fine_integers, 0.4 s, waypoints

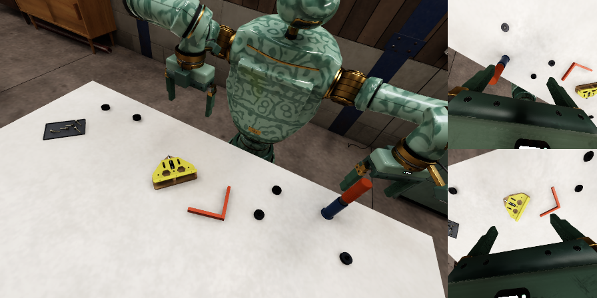R 448 -158 343, 0 0 -100, 1 100 0, 110. L 433 350 311, 0 0 -100, 39 -92 0, 109. Base. Camera 852 91 711, -63 -19 -75, -44 89 14
44798,-15832,34336,-104,-31391,-63,11000,43344,35039,31082,30762,6240,37,10935,0,0,0

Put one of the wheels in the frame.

44812,-15794,34331,-104,-31394,-56,11000,44332,38751,23953,30231,8460,-15,5258,1,0,0
